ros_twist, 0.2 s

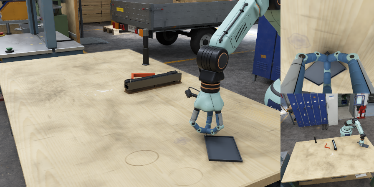R 564 134 20, 1 0 -100, -95 31 -1, 0, tips 0 -8 132, 7 4 132, -6 3 131. Base. Camera 1169 836 489, -43 -84 -34, -89 46 -1

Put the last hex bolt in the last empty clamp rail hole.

twist: {linear: {x: -0.007, y: 0.018, z: 0.028}, angular: {x: 0.00, y: 0.00, z: 0.00}}
gripper: {position: 0.000}
thumb: {thumb_x: 0.000, thumb_y: 0.000, thumb_z: 0.000}
index: {index_x: -0.001, index_y: -0.006, index_z: 0.001}
middle: {middle_x: -0.005, middle_y: -0.001, middle_z: 0.006}
cmd_vel: {linear: {x: 0.000, y: 0.000}, angular: {z: 0.00}}
